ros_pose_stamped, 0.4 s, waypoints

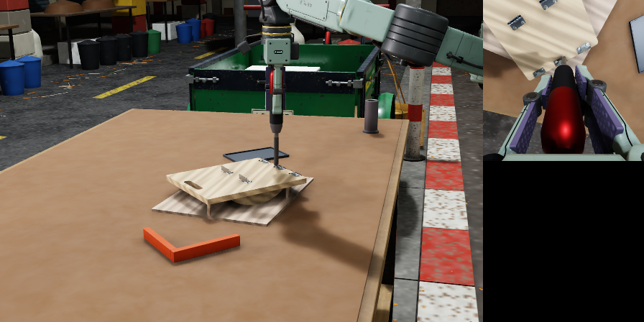R 715 88 189, 1 -1 -100, 31 -95 1, 29. Base. Camera 386 1511 483, 27 -92 -28, -96 -27 -2
pose: {position: {x: 0.7151, y: 0.0880, z: 0.1889}, orientation: {x: 0.988, y: 0.155, z: 0.006, w: 0.004}}
gripper: {position: 0.0293}
base: {forward: 0.0000, left: 0.0000, turn_left: 0.000}

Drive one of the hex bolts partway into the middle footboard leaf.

pose: {position: {x: 0.7156, y: 0.0889, z: 0.1904}, orientation: {x: 0.988, y: 0.156, z: 0.008, w: -0.001}}
gripper: {position: 0.0150}
